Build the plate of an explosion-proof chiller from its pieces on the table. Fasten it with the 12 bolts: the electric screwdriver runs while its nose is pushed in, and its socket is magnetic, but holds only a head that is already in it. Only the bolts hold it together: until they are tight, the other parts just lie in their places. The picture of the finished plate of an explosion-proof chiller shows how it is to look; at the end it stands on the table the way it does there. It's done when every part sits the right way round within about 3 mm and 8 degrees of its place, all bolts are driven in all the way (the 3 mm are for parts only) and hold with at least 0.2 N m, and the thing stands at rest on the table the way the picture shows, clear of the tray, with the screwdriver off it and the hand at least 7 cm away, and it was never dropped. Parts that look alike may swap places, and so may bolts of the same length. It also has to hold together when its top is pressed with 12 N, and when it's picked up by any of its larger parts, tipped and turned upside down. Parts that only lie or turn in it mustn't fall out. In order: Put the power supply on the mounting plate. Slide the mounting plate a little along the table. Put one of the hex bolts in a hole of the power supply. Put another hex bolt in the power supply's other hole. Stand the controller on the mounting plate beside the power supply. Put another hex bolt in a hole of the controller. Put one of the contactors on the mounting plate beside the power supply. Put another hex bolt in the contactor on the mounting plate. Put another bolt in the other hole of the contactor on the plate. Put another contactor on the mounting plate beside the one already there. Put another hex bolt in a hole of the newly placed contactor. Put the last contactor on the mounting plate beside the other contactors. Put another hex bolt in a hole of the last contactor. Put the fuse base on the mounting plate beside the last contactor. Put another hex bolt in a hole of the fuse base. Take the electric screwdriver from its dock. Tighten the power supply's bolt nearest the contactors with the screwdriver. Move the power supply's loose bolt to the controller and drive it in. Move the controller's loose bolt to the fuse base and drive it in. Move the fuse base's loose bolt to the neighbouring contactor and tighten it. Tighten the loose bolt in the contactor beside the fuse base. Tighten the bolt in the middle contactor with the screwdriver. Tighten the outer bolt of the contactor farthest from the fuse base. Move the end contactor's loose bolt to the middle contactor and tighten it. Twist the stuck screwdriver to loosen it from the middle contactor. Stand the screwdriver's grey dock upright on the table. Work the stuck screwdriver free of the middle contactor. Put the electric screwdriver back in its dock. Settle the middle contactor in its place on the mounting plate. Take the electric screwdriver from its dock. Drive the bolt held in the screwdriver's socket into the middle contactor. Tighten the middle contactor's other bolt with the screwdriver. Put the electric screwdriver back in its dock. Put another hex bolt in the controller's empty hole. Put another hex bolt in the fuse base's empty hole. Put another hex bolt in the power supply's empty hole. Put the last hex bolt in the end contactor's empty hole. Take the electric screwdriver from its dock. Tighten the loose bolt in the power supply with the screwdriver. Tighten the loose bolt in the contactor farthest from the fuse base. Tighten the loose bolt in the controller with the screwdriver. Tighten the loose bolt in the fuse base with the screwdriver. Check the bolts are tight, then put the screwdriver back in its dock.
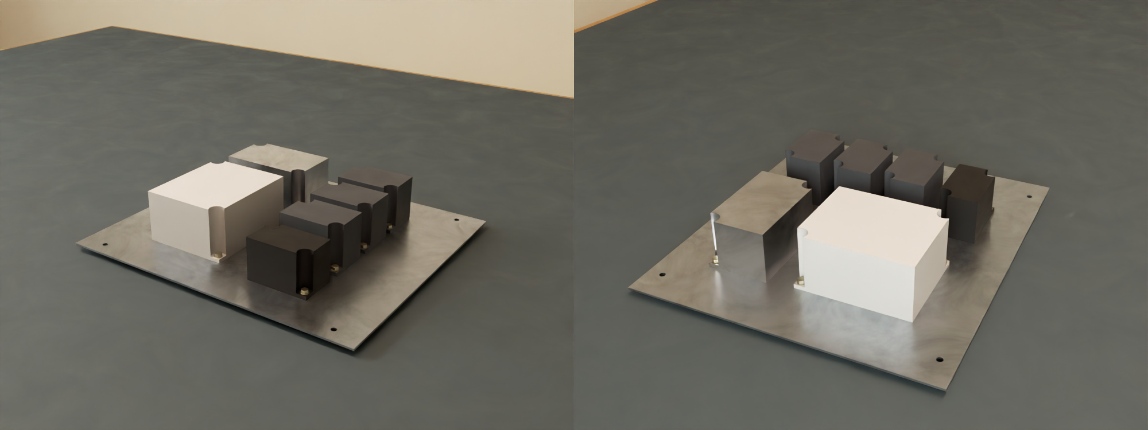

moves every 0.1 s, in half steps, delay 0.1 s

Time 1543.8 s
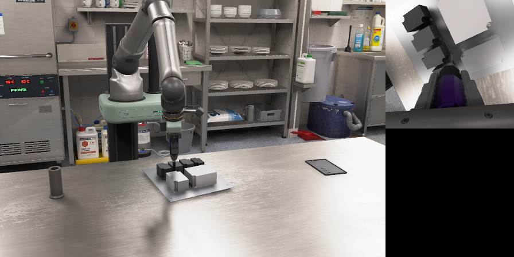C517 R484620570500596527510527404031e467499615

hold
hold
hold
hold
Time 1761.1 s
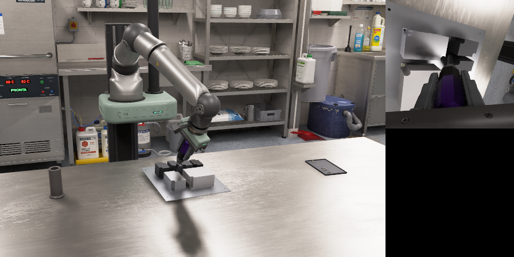C517 R492620568468583545441445559031e454527592

R508510504505502506500
R507512505
hold
hold
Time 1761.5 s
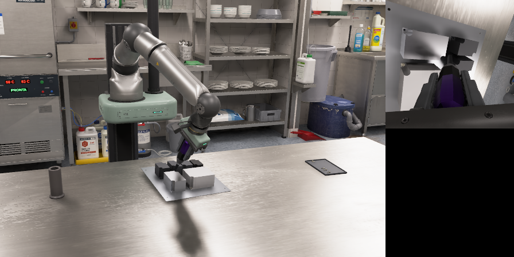C517 R492620567468584544441445560032e454527592

hold
R505508503
hold
R503508503
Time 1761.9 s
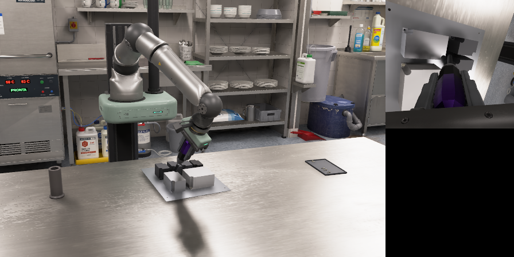C517 R493620568466583544442445560030e455527592

hold
hold
hold
hold
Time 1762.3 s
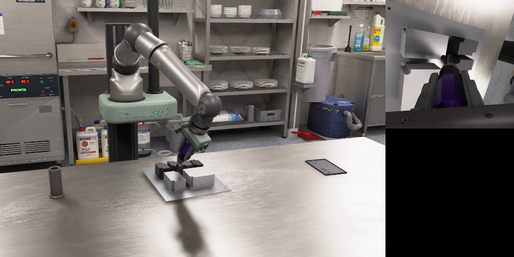C517 R493620568467583545441445559030e455527592

hold
hold
hold
hold
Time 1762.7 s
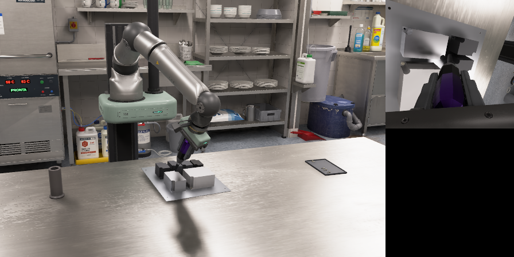C517 R493620568467583545441445559032e454527592

hold
hold
R503512503
hold
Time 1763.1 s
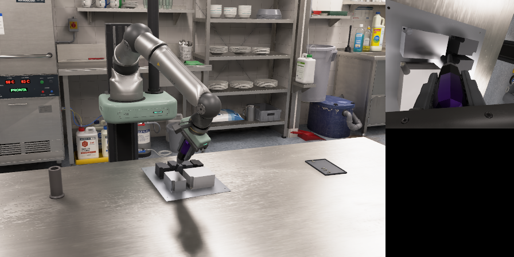C517 R493620568468583545441445559033e454527592

hold
hold
hold
hold
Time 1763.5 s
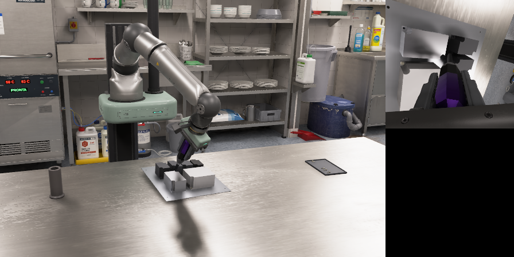C517 R493620568468583545441446559033e454527592

R500510500
hold
hold
hold
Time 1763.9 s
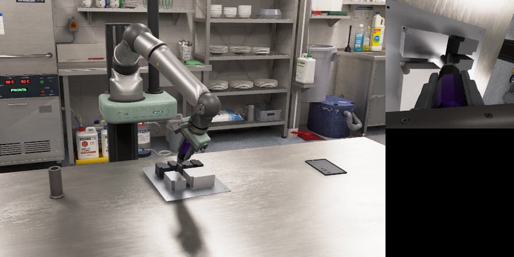C517 R493620568468583545441445559031e454527592

hold
hold
hold
hold
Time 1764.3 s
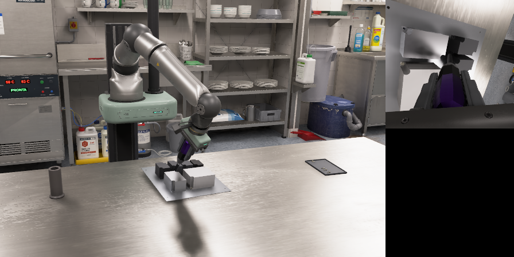C517 R493620568468583545441445559032e454527592

hold
hold
R501510504501502504500
R500506506498502501500
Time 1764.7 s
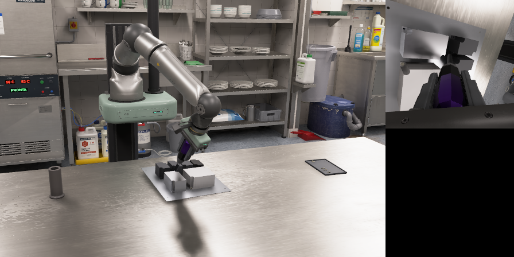C517 R493620568468584545441446560032e454527592

R500506506498502501500
R497506505499502498500
R497504505498502501500
R497504505500502503500
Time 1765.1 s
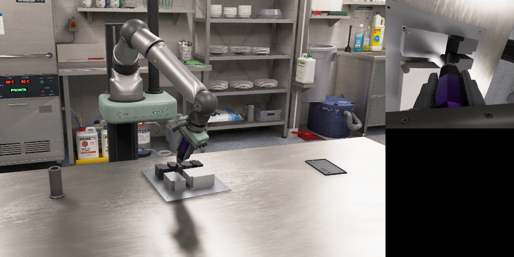C517 R492621569471586542439449562033e451523593

R497500505498502501500
R495500507500500500500
R494500505499500498500
R494498505499500498500
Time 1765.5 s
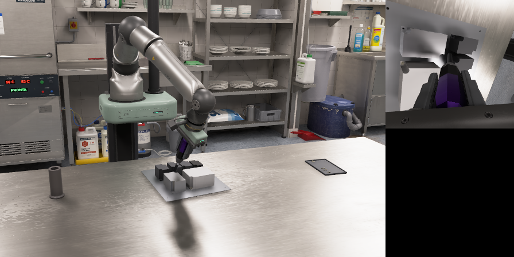C517 R491620570474588540439453564033e449520593

R495498504500500500500
hold
hold
hold
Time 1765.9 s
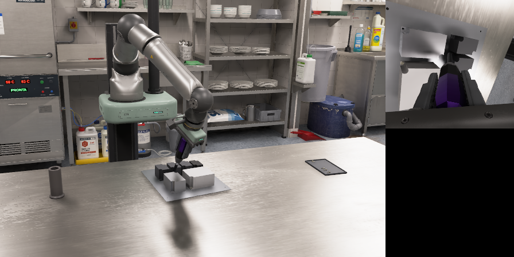C517 R491620570475588540439454564033e448520594

hold
hold
hold
hold
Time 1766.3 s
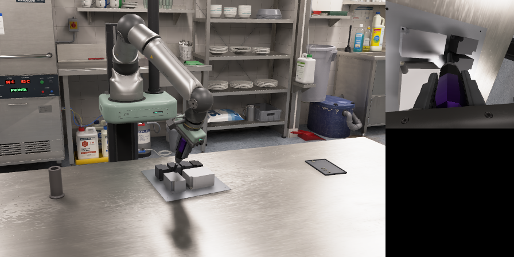C517 R491620570474588540439453564033e448520594

hold
hold
hold
hold
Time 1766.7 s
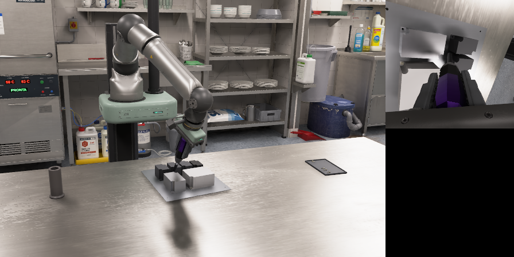C517 R491620570475588539439454564033e448520594

hold
R498500501
R498500504501500502523
hold
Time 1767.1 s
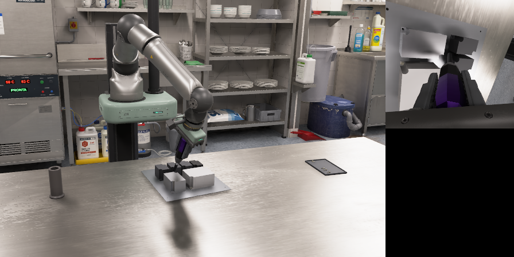C517 R491620570474588540439453564048e448520594

hold
hold
hold
hold
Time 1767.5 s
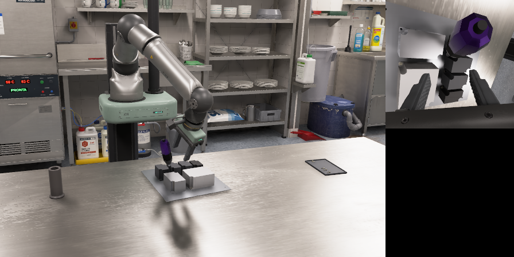C517 R491620570474588540439453564056e448520594

hold
hold
hold
hold
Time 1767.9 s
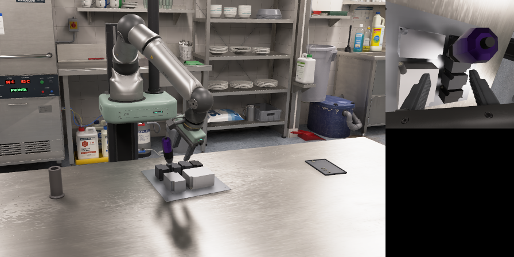C517 R491620570474588540439453564056e448520594

hold
hold
hold
hold
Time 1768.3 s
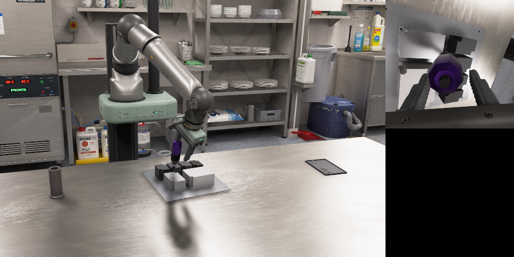C517 R491620570474588540439453564056e448520594

hold
hold
hold
hold
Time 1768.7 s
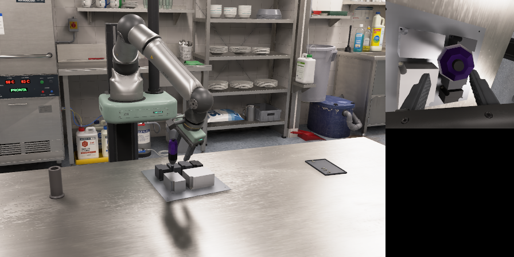C517 R491620570474588540439453564056e448520594

hold
hold
hold
hold
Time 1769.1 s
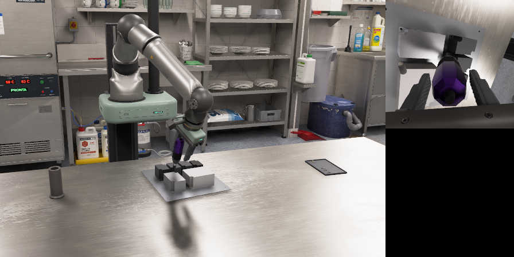C517 R491620570474588540439453564056e448520594

hold
hold
hold
hold
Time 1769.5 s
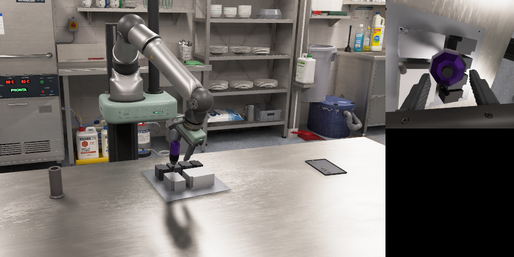C517 R491620570474588540439453564056e448520594

hold
hold
hold
hold
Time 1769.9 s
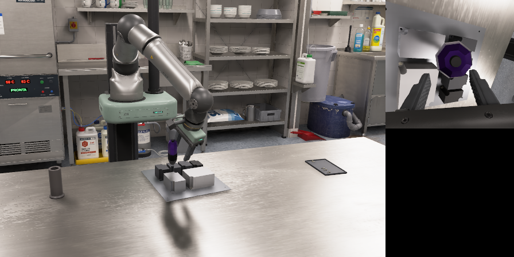C517 R491620570474588540439453564056e448520594

hold
hold
hold
hold
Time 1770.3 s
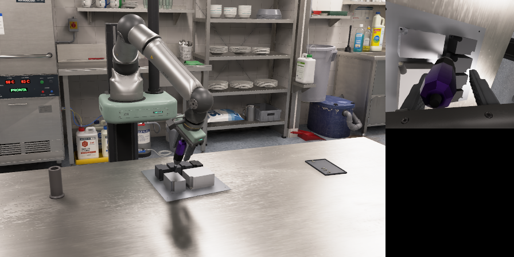C517 R491620570474588540439453564056e448520594

hold
hold
hold
hold
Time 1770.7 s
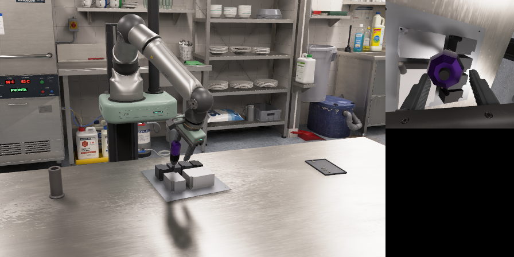C517 R491620570474588540439453564056e448520594

hold
hold
hold
hold
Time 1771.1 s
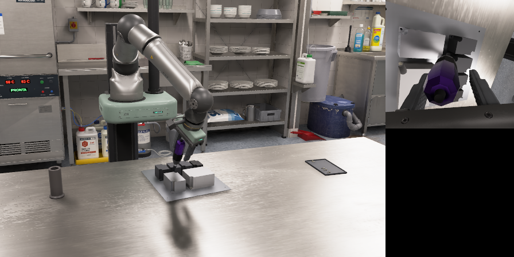C517 R491620570474588540439453564056e448520594

hold
hold
hold
hold
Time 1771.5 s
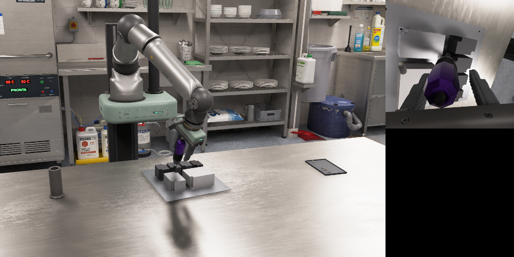C517 R491620570474588540439453564056e448520594

hold
hold
hold
R498502501
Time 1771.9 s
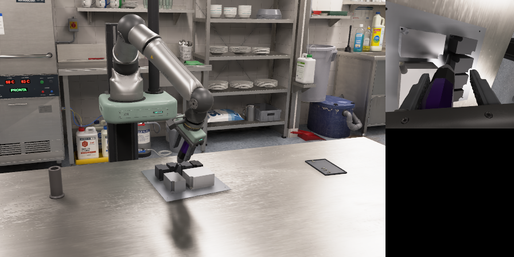C517 R491620570474588540439453564058e449520594

R495500504499500498500
hold
hold
hold
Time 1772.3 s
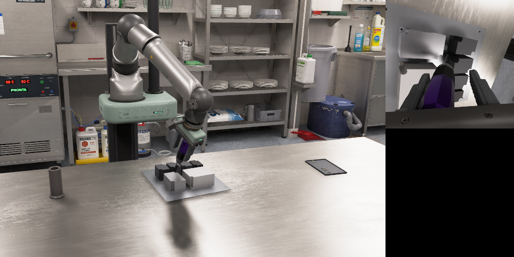C517 R491620570474588540439453564056e448520594

hold
hold
R500500500
hold
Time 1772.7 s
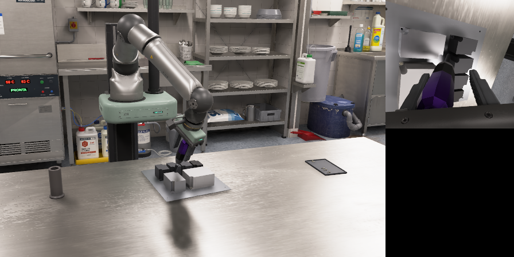C517 R491620570474588540439453564056e448520594

hold
hold
hold
hold
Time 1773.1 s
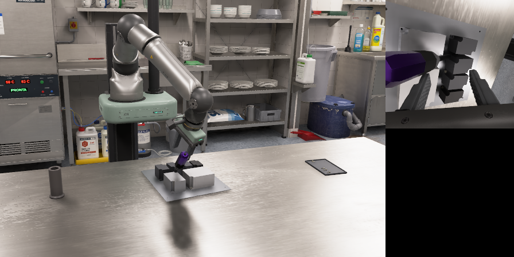C517 R491620570474588540439453564056e448520594

hold
hold
hold
hold
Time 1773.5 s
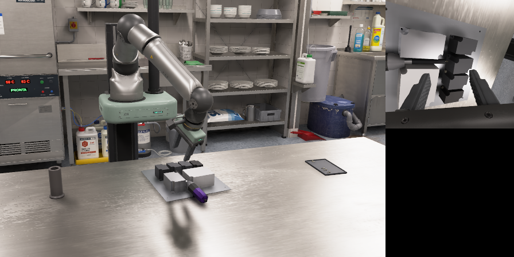C517 R491620570474588540439453564056e448520594

hold
hold
hold
hold
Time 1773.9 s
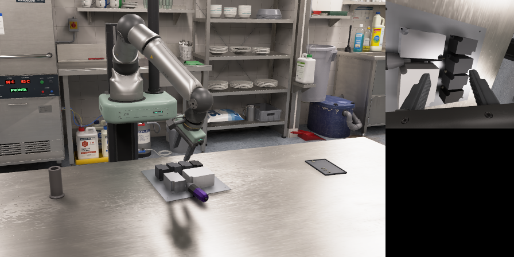C517 R491620570474588540439453564056e448520594

hold
hold
hold
hold
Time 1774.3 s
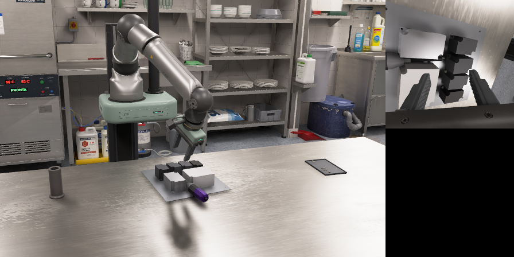C517 R491620570474588540439453564056e448520594

hold
hold
hold
hold
